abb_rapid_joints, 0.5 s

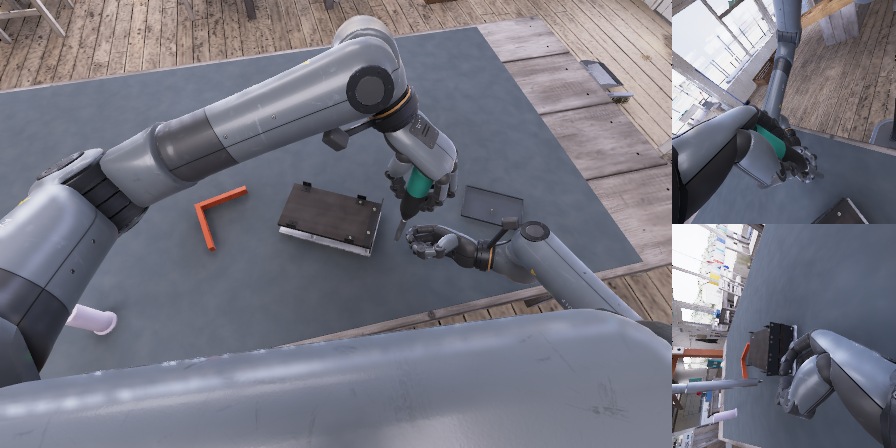R joints -26 44 -7 107 117 -52 25, 353 -192 84, -9 100 5, 80 10 -60, 0, tips 17 37 107, 25 53 108, 6 43 73, -13 40 65. L joints 59 20 -56 111 86 -78 -30, 359 -163 274, -2 -1 -100, 52 85 -2, 25, tips 17 -26 124, 25 -67 125, 6 -69 125, -14 -61 121. Torso joints 716. Base. Camera 113 -9 690, 45 -6 -89, -12 -99 0
T_ROB_R: MoveAbsJ [-26.1,44.2,-7.4,107.5,117.2,-51.6,25.4], vmax, fine, tool0;
T_ROB_R: g_MoveTo 0.0;
T_ROB_R: Set_thumb [17.4,37.3,107.2];
T_ROB_R: Set_index [24.5,53.3,108.3];
T_ROB_R: Set_middle [5.6,43.3,72.7];
T_ROB_R: Set_ring [-13.1,40.2,65.0];
T_ROB_L: MoveAbsJ [58.9,20.1,-55.5,110.6,86.1,-77.9,-29.9], vmax, fine, tool0;
T_ROB_L: g_MoveTo 24.9;
T_ROB_L: Set_thumb [17.2,-26.5,123.5];
T_ROB_L: Set_index [25.4,-67.3,124.6];
T_ROB_L: Set_middle [5.6,-68.5,124.5];
T_ROB_L: Set_ring [-13.9,-61.4,121.3];
Set_torso [715.6];
Set_base [0.0,0.0,0.0];

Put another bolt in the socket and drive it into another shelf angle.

T_ROB_R: MoveAbsJ [-15.9,63.0,-19.0,129.2,78.9,-37.9,55.5], vmax, fine, tool0;
T_ROB_R: g_MoveTo 2.8;
T_ROB_R: Set_thumb [17.4,32.8,108.0];
T_ROB_R: Set_index [25.3,59.6,109.0];
T_ROB_R: Set_middle [5.6,43.4,74.6];
T_ROB_R: Set_ring [-13.1,40.2,67.0];
T_ROB_L: MoveAbsJ [49.1,38.1,-48.1,124.3,80.7,-75.2,-16.8], vmax, fine, tool0;
T_ROB_L: g_MoveTo 9.7;
T_ROB_L: Set_thumb [22.3,-64.5,107.5];
T_ROB_L: Set_index [23.4,-43.0,115.6];
T_ROB_L: Set_middle [4.6,-53.3,118.4];
T_ROB_L: Set_ring [-13.9,-61.3,121.3];
Set_base [0.0,0.0,0.1];
